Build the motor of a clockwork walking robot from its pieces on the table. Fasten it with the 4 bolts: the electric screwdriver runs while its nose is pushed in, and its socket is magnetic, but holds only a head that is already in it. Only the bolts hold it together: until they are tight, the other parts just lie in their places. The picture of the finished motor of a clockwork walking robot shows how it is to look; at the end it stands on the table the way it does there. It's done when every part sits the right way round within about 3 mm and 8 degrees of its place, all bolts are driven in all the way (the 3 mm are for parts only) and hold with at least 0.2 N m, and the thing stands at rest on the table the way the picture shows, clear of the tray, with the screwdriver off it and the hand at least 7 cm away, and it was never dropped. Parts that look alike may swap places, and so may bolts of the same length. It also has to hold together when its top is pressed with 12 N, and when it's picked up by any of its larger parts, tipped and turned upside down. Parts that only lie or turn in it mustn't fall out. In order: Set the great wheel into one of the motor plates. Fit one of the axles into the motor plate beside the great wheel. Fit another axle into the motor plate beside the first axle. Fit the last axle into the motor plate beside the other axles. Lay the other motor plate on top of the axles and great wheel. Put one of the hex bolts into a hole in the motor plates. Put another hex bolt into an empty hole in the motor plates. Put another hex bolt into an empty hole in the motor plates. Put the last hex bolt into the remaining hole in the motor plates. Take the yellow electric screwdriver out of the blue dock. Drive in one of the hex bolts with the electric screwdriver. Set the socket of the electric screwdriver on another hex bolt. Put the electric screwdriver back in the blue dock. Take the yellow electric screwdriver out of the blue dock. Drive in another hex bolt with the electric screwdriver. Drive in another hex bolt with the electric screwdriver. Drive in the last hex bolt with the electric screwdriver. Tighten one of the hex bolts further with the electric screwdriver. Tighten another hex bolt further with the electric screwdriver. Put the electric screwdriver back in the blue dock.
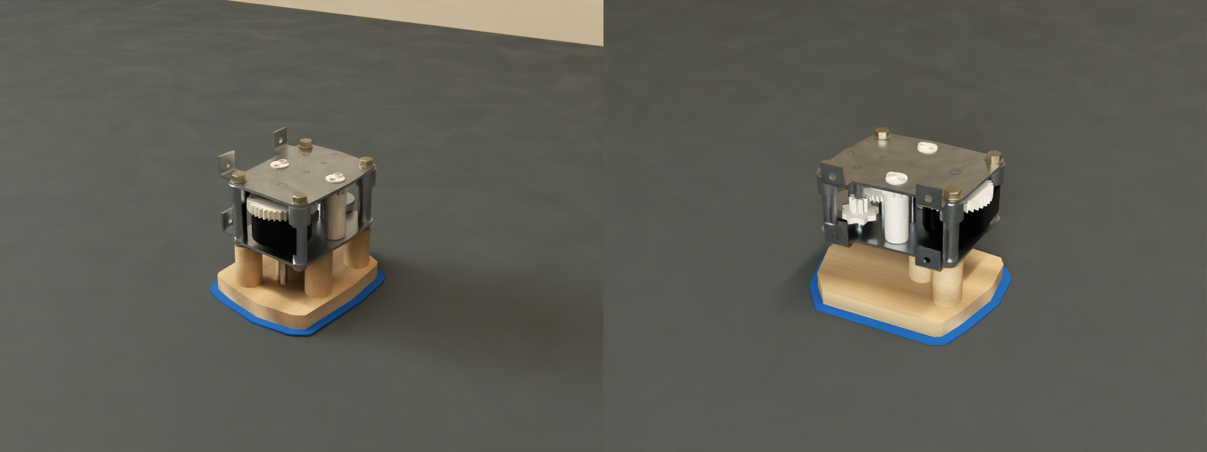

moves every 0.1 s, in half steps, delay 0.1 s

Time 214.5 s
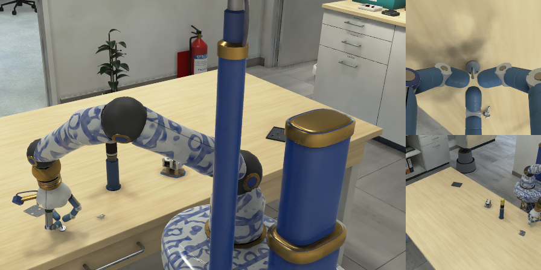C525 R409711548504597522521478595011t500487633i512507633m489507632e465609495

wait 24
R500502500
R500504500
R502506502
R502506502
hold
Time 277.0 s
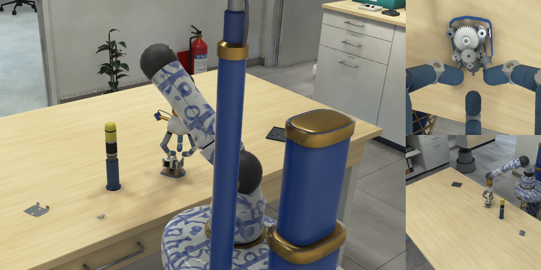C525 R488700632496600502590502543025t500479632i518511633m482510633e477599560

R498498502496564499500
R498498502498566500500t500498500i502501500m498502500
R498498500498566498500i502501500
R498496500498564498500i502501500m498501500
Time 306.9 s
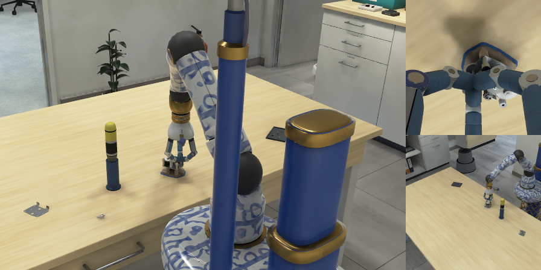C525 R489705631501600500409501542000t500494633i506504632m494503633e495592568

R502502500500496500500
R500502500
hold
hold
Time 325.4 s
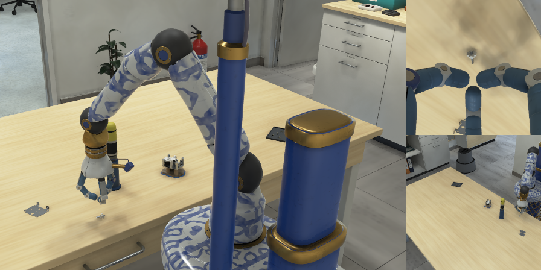C525 R434703564500600500440500420010t500486632i511506633m489506633e487583539

R503498503500564500500t500501500m501500500
R503500503500566500500t500503498i496498497m504498497e492502482
R502502500500566500500t500507495i491495493m509495493
R502504500500566500500t500510493i486492489m514492489
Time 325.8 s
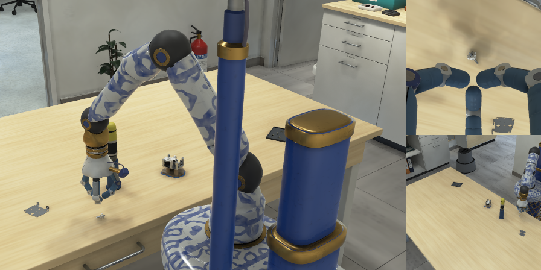C525 R435702564500600500411500455009t500487632i511506632m490506632e486584536

R502512502500558500500t500509495
R502528502500542500500t500506497i491495494m509495494
R502540502500524500500t500505498i492496495m508496495
R502536500t500497504i503502504m497502504
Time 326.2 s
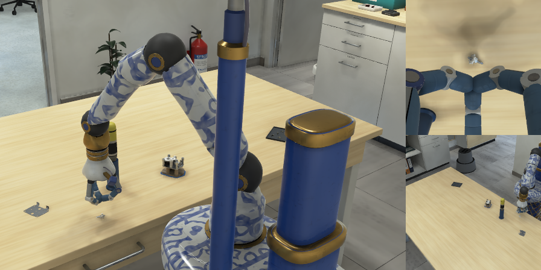C525 R435706564501600500400501496000t500492629i506503629m494503629e483585534

R500522500t500497503
R500510500
R500502500
hold
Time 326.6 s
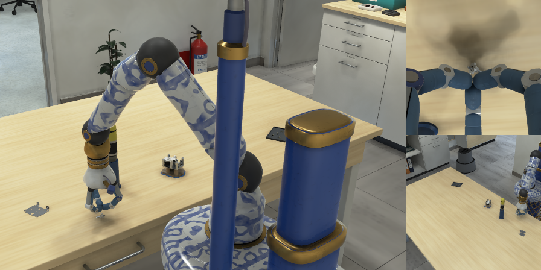C525 R435711564501600500400501500004t500490632i508505632m492505633e479588535

hold
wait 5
R500504500
R500512500
R502520500
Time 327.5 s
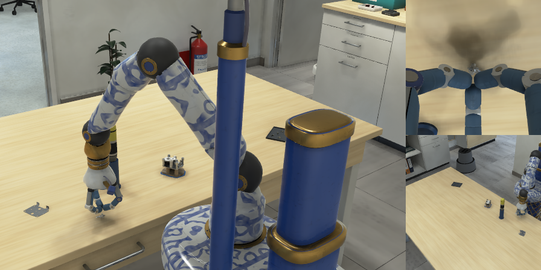C525 R435712564500600500400500499004t500489632i509505633m491505633e479588535

R502520500
R504516499
R508508500
R512502501
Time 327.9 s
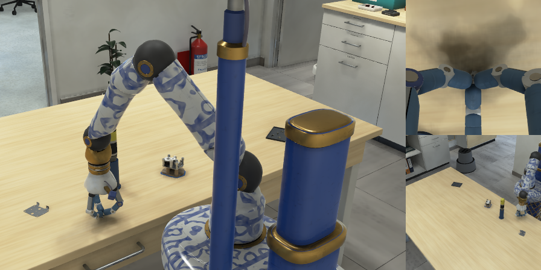C525 R435716564500600500400500499004t500489632i509505633m491505633e477589536

R514500501
R512500501
R510502500
R508504500
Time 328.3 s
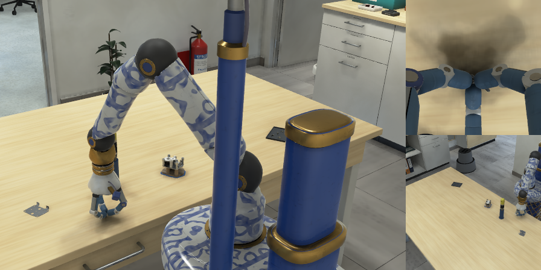C525 R438716564500600500400500499004t500489632i509505633m491505633e478589536

hold
Rt500497500i503502500m497502500
Rm496503500
R502500500i504503500
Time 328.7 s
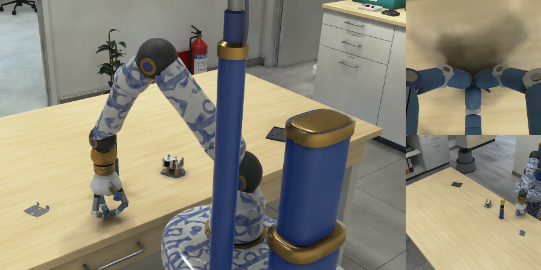C525 R439716564500600500400500499007t500488632i510506632m490505632e479589537

Ri502501500m498501500
Rt500496500i503502500m497502500
R502500500
R502498500m498501500
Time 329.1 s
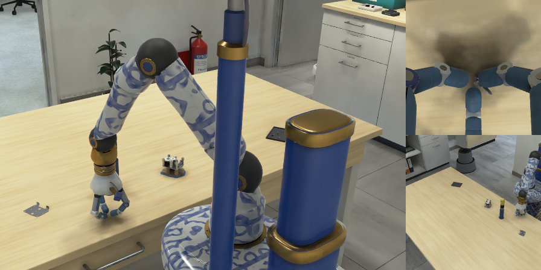C525 R439716564500600500400500499015t500485632i513508632m487508632e479589537

R500492500
R498482500
R490472500
R484468500
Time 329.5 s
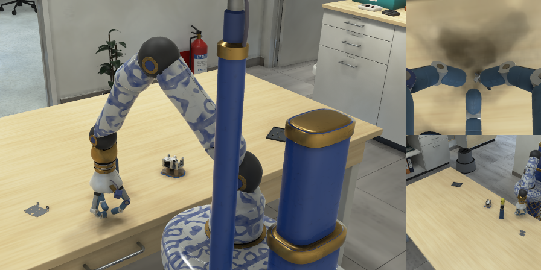C525 R439714564500600500400500499018t500483633i515509633m485509633e480588536

R484474499
R488482499
hold
hold
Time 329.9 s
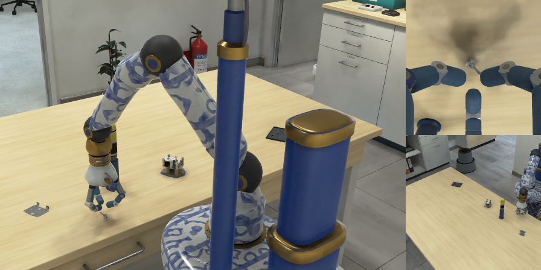C525 R436709564500600500400500499018t500483633i515509633m485509633e482586535

hold
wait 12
R498500500499500496500
R498500500500500490500
R496502501502500482500e469520483
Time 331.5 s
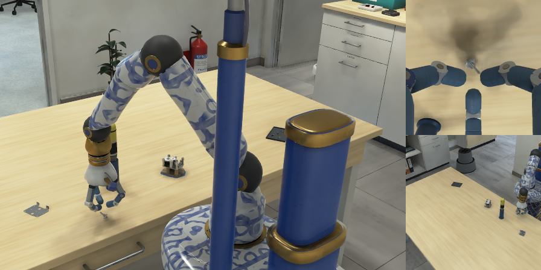C525 R436709564502600500400502499018t500483633i515509633m485509633e481586535

R494504501502500474500
R490504500501498467500
R490504500501498466500t500503500i498498500m502499500
R490504498502498464500t500503499i496498498m504498498
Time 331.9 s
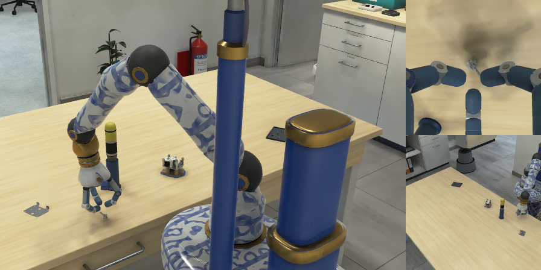C525 R435709564520598501402520499018t500483633i515509633m485509633e473593532

R490506498502498464500t500507496i491495494m509495494
R490506500502498464500t500511493i486492489m514492489
R492506500501498466500t500509495i489494492m511494492
R492508498501498469500t500496504i505503505m495503505
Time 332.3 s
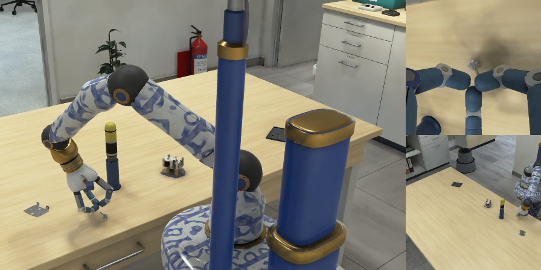C525 R433710564545589503411545498002t500490629i507504628m493504628e462605531

R496510499500498473500
R498514500500498484500
R500516500500500492500
hold
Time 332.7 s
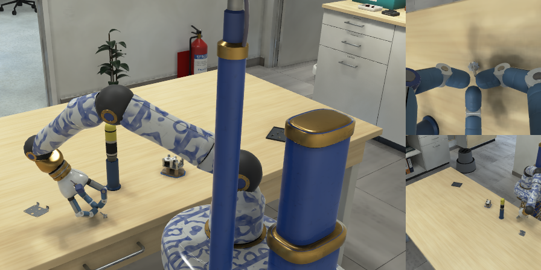C525 R432712564561579503421561497010t500487632i511506632m489507632e454616531

hold
hold
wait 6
R502500500
R504502501
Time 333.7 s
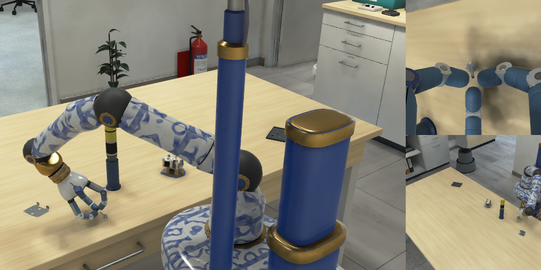C525 R433713564562578503422562497012t500486633i512507633m488507633e454618532

R506506501
R508508500
R510510500
R508510500
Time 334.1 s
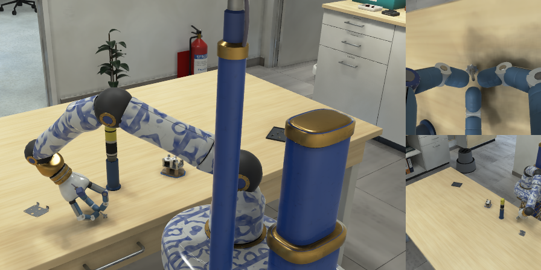C525 R434714564562578503422562497012t500486633i512507633m488507633e454617532

R506508501
hold
hold
Rt500504500i497499500m503498500
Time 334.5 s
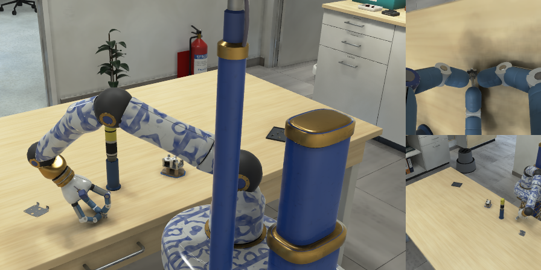C525 R435716564562578503422562497012t500486633i512507633m488507633e454618532

Rt500506500i495498500m505497500
hold
Rt500505500i495497500m505497500
Rt500505500i495497500m505497500
Rt500501499i499499499m502499499
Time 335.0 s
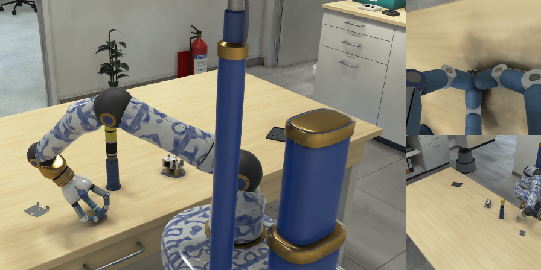C525 R435716564562578503422562497002t500492633i508505633m492504633e454618532

Rt500502497i496498496m504498496
Rt500503496i495497494m505497494
Ri495497496m504498496
Rt500503498i496498497
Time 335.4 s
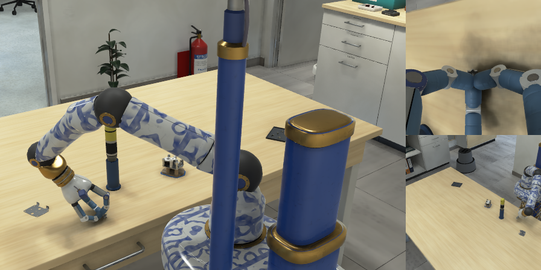C525 R435716564562578503422562497000t500492632i507504633m493504633e454618532

hold
hold
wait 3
R500500500500500502500
R502498500501500506500
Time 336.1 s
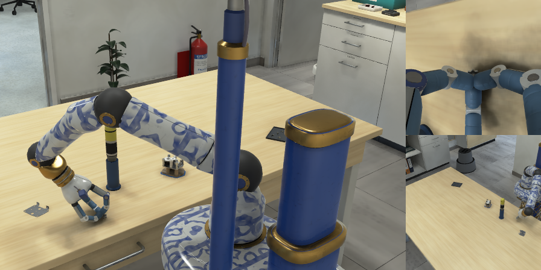C525 R435716564562579503422562497000t500493632i507504632m493504633e454618532

R504496501500500510500
R504494499500500518500
R506494499498500528500
R508492500499500534500
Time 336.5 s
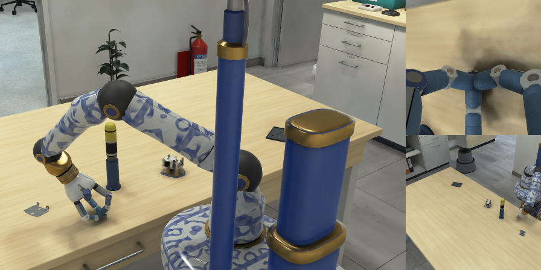C525 R435715564553585503415553497000t500493632i507504632m493504633e456612531

R508492502498500536500m504497497
R508492500498500538500
R510494500498500538500
R510496500498500538500
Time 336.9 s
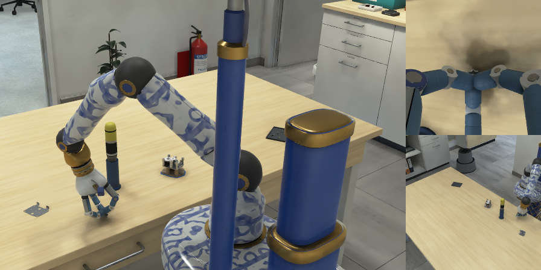C525 R437714564528596502404528496000t500493632i507504632m493504633e467599532

R508498500498500536500
R508498502499500533500
R506498501498500526500
R506500501498500518500
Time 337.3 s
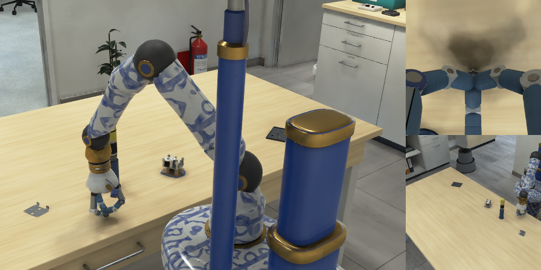C525 R438714564503600501400503496000t500493632i507504632m493504633e477589535

R504502501
R500502500499500504500
hold
hold
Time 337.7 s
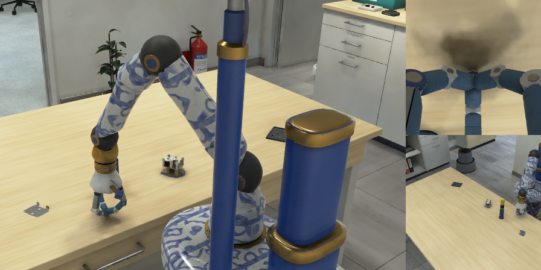C525 R438715564496600500400496496000t500493632i507504632m493504633e481587538

hold
hold
R502500500
hold
Rt500502499i497498498m504498497
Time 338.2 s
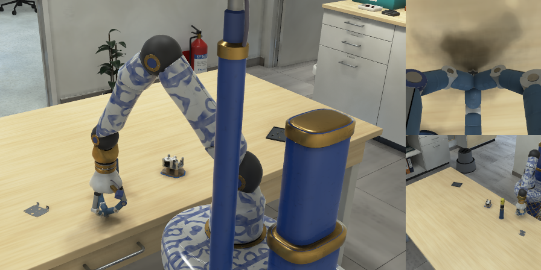C525 R438715564496600500400496496000t500493632i507504632m493504633e481587538

Rt500501499i498499498m503499498
Rt500501500i498499499
Ri499499499m502499499
hold
Rt500500499m501499499
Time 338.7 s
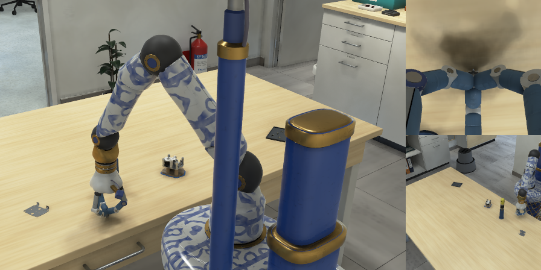C525 R438715564496600500400496496000t500492633i507504632m493504633e481587538

Ri499500499
Rm501500499
Rt500501500i499500500m501500500
Rt500500501i501500500m500501500
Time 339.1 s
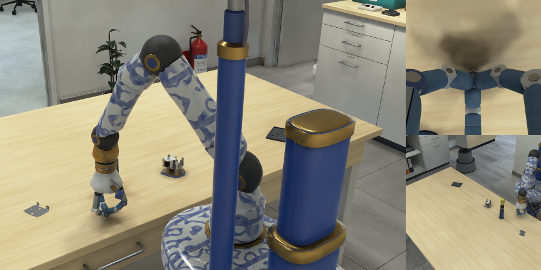C525 R438715564496600500400496496001t500492632i508504632m493504632e481587538

Rt500499500m499501500
Rt500498500i502501500m498501500
hold
hold
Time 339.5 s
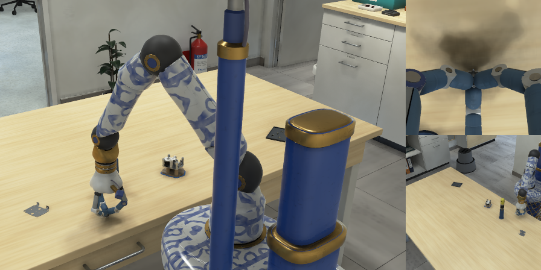C525 R438715564496600500400496496003t500491633i509505632m492505633e481587538

Rt500499500
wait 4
R500500500500502500500
R500498500500506498500
R500498500501514496500e490502479
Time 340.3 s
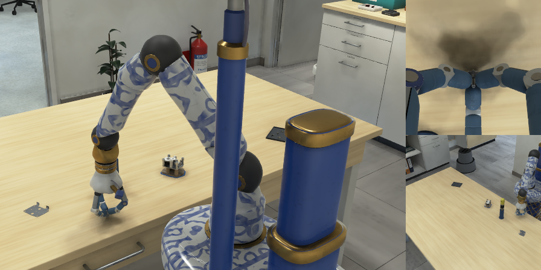C525 R438715564496600500400497497006t500489633i510505633m491505633e481587538

R500496500503526495500
R498492500504536493500
R500492500504540491500
R500494500506538491500
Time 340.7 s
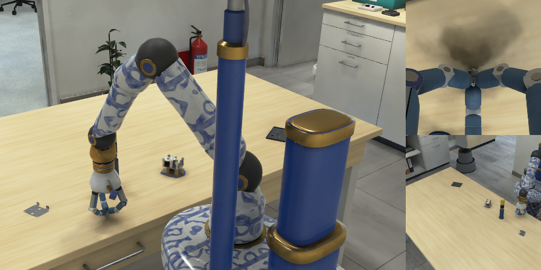C525 R438714564501600502401500514006t500489633i510505633m491505633e479588533

R498496500505528495500
R500496500503516497500
R502498500500508498500
hold
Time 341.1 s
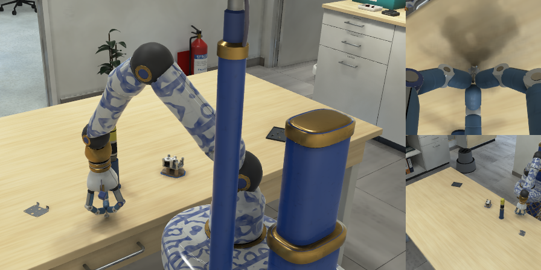C525 R438713565506600504406504535006t500489633i510505633m491505633e477589529

R500500500
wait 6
Rt500502500i498499500m502499500
Rt500505500i496498500m505498500
Rt500505500i496498500
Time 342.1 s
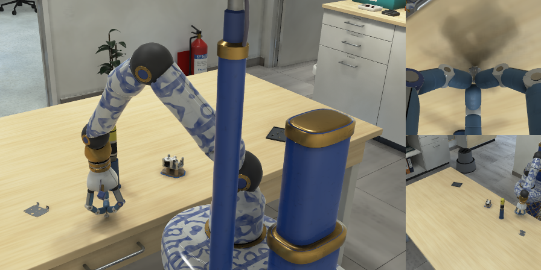C525 R438713564506600504407504536004t500490633i509505633m491505633e476589529

Rt500505500i495498500m504498500
Rt500502499i497498498m503498498
Rt500504497i494497496m505496495
hold
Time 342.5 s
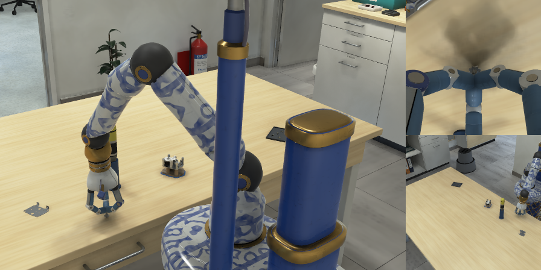C525 R438713564506600504407504536000t500493634i507504634m494504634e476589529

Rt500505497i494496496m506496496
hold
hold
Rm506497495
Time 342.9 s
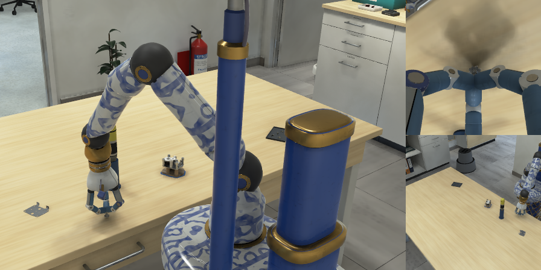C525 R438713564506600504407504536000t500494633i507504633m495503634e476589529

Rt500505496i493496495m507496494
Ri492495494
Rt500506496m508495493
Rt500506495i491494493m509495492
Rt500507495
hold
R500498500
hold
R500496500
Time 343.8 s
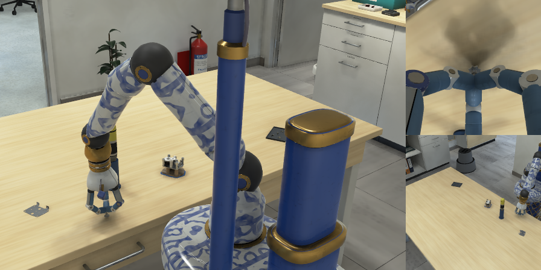C525 R438712564506600504407504536000t500494633i507504633m495503634e477589529

hold
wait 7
Ri490494493
hold
hold
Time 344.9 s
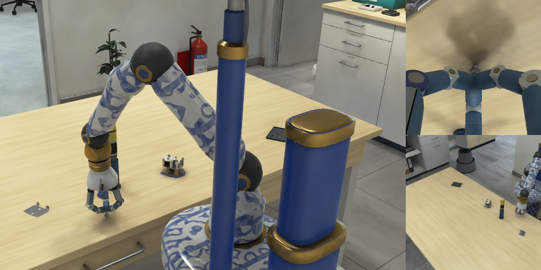C525 R438712564506600504407504536000t500494633i507504633m495503634e477589529

R500496500
R500490500
R500480500
R500466500
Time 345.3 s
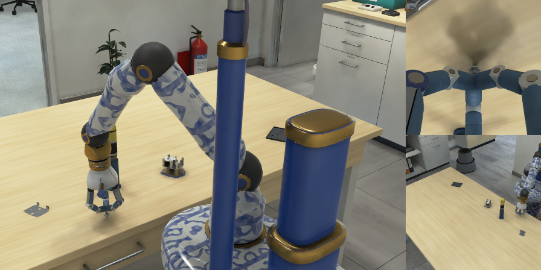C525 R438711564506600504407504536000t500494633i507504633m495503634e477588528

R500452500
R503438503500504500500
R511438506500510500500
R519456515500522500500
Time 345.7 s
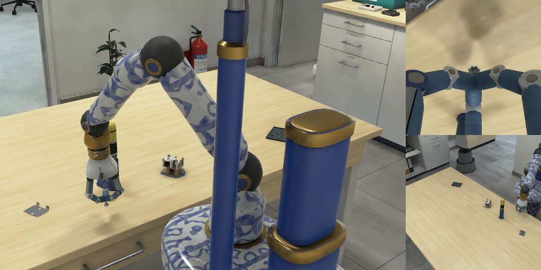C525 R438701565506600504407504537000t500494633i507504633m495503634e484584527

R528478521502530500500
R530494521502532500500
R532498521502532502500
R532500523500534502500
